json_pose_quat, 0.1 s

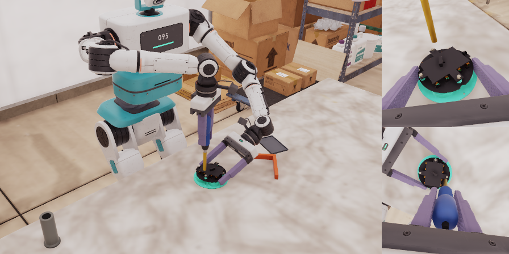R 514 -126 188, 1 1 -100, 35 -94 0, 35. L 509 -79 23, -15 -87 -48, -99 17 0, 107. Base. Camera 1320 -933 911, -63 58 -51, 67 74 1
{"right": {"position": [0.514, -0.126, 0.188], "rotation": [0.003, -0.984, -0.176, -0.003], "gripper": 0.035}, "left": {"position": [0.509, -0.079, 0.023], "rotation": [0.391, 0.553, -0.657, 0.330], "gripper": 0.107}, "base": [0.000, 0.000, 0.000]}

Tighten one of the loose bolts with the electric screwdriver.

{"right": {"position": [0.512, -0.130, 0.188], "rotation": [0.002, -0.984, -0.176, -0.001], "gripper": 0.025}, "left": {"position": [0.509, -0.080, 0.018], "rotation": [0.387, 0.555, -0.659, 0.327], "gripper": 0.101}}
